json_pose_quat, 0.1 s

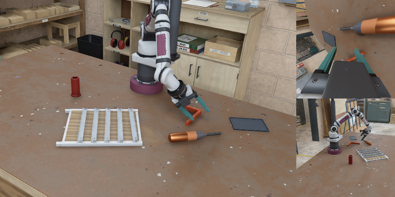R 222 377 83, -52 43 -73, 33 -69 -64, 60. Camera 1260 738 690, -77 -44 -46, -52 85 6
{"arm": {"position": [0.222, 0.377, 0.083], "rotation": [0.300, -0.896, -0.255, 0.207], "gripper": 0.060}}

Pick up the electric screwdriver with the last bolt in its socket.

{"arm": {"position": [0.236, 0.374, 0.083], "rotation": [0.296, -0.909, -0.137, 0.259]}}
